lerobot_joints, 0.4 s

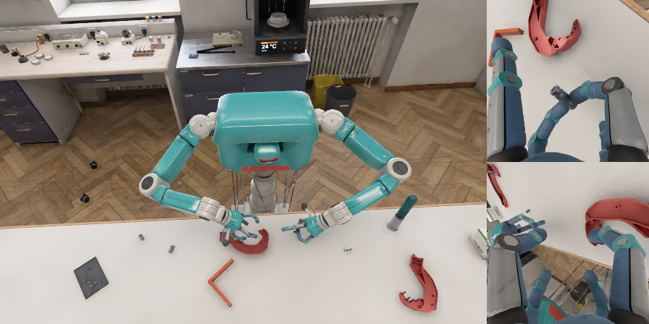R joints 51 48 -44 112 -89 66 29, 421 -79 928, 0 68 -73, -85 -39 -36, 70, tips 0 -42 123, 41 0 123, 0 41 123, -41 0 123. L joints 54 58 -64 111 -84 48 -125, 411 113 855, 0 -68 -74, -100 -4 3, 5, tips 0 12 109, 83 0 119, 0 -7 108, -75 0 122. Torso joints 415. Base. Camera 962 -74 1930, -67 -2 -74, 1 100 -4
{"right_j1.pos": 50.9, "right_j2.pos": 47.8, "right_j3.pos": -43.9, "right_j4.pos": 111.6, "right_j5.pos": -89.2, "right_j6.pos": 66.3, "right_j7.pos": 29.2, "right_grip.pos": 55, "right_thumb_x.pos": 0.0, "right_thumb_y.pos": -41.9, "right_thumb_z.pos": 123.3, "right_index_x.pos": 41.0, "right_index_y.pos": 0.0, "right_index_z.pos": 123.0, "right_middle_x.pos": 0.0, "right_middle_y.pos": 41.3, "right_middle_z.pos": 123.2, "right_ring_x.pos": -40.9, "right_ring_y.pos": 0.0, "right_ring_z.pos": 123.4, "left_j1.pos": 53.7, "left_j2.pos": 57.9, "left_j3.pos": -63.5, "left_j4.pos": 111.1, "left_j5.pos": -83.6, "left_j6.pos": 47.6, "left_j7.pos": -125.4, "left_grip.pos": 4, "left_thumb_x.pos": 0.0, "left_thumb_y.pos": 11.7, "left_thumb_z.pos": 108.5, "left_index_x.pos": 82.9, "left_index_y.pos": 0.0, "left_index_z.pos": 118.9, "left_middle_x.pos": 0.0, "left_middle_y.pos": -7.2, "left_middle_z.pos": 108.4, "left_ring_x.pos": -75.5, "left_ring_y.pos": 0.0, "left_ring_z.pos": 121.5, "t1.pos": 414.7, "forward.pos": 0.0, "left.pos": 0.0, "turn_left.pos": 0.0}

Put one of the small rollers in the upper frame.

{"right_j1.pos": 52.3, "right_j2.pos": 37.0, "right_j3.pos": -46.4, "right_j4.pos": 109.0, "right_j5.pos": -94.8, "right_j6.pos": 58.9, "right_j7.pos": 21.7, "right_grip.pos": 43, "right_thumb_x.pos": 0.0, "right_thumb_y.pos": -32.6, "right_thumb_z.pos": 123.4, "right_index_x.pos": 33.4, "right_index_y.pos": 0.0, "right_index_z.pos": 123.0, "right_middle_x.pos": 0.0, "right_middle_y.pos": 33.7, "right_middle_z.pos": 123.3, "right_ring_x.pos": -33.8, "right_ring_y.pos": 0.0, "right_ring_z.pos": 123.4, "left_j1.pos": 53.0, "left_j2.pos": 56.5, "left_j3.pos": -62.7, "left_j4.pos": 109.9, "left_j5.pos": -82.6, "left_j6.pos": 46.6, "left_j7.pos": -129.7, "left_grip.pos": 0, "left_thumb_x.pos": 0.0, "left_thumb_y.pos": 1.3, "left_thumb_z.pos": 101.1, "left_index_x.pos": 85.3, "left_index_y.pos": 0.0, "left_index_z.pos": 117.2, "left_middle_x.pos": 0.0, "left_middle_y.pos": 9.8, "left_middle_z.pos": 93.4, "left_ring_x.pos": -75.8, "left_ring_y.pos": 0.0, "left_ring_z.pos": 121.4, "t1.pos": 414.8, "forward.pos": 0.0, "left.pos": 0.0, "turn_left.pos": 0.0}
